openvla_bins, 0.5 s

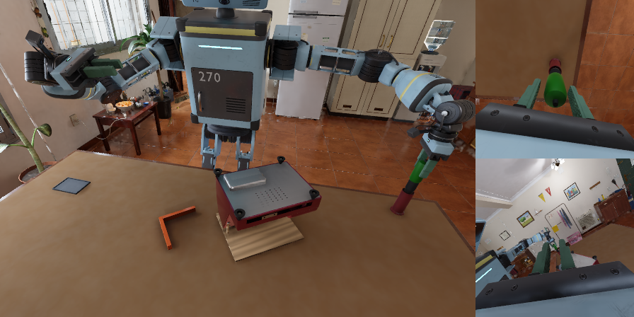R -292 -213 539, 98 6 -21, -18 79 -59, 18. L 633 37 792, -4 84 55, 36 -50 79, 54. Base. Camera 649, 3 -83 -55

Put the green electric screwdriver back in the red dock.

128 128 128 128 128 128 42 130 75 93 128 128 128 126 128 128 128
